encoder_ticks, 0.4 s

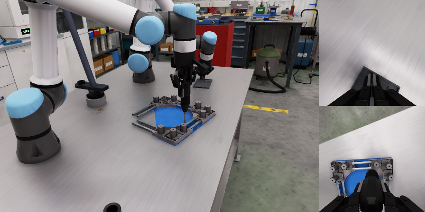R joints 20 11 102 113 89 40, 520 -100 946, -1 2 -100, -34 -94 -2, 34. L joints -21 10 135 139 112 104, 429 514 790, -20 32 -92, 83 56 1, 2. Camera 791 -895 1283, -39 81 -43, 91 41 -4
2280,2174,3209,3338,3058,2506,34,1813,2158,3585,3635,3325,3234,2

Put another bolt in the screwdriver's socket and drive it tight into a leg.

2281,2177,3211,3340,3061,2507,25,1813,2153,3583,3627,3324,3236,0
